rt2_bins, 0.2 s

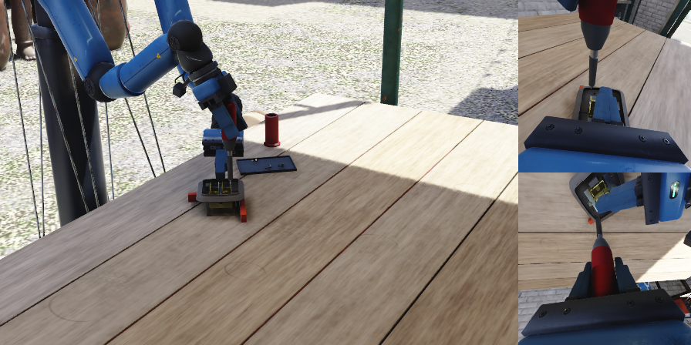R 664 -248 207, 48 11 -87, -22 98 0, 38. L 612 -242 89, 44 -80 -41, -87 -49 0, 0. Base. Camera 1514 -1475 740, -50 77 -39, 84 54 -2

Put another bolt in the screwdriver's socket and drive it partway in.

0 125 122 118 129 127 116 179 128 128 128 128 128 128 254 128 128 128
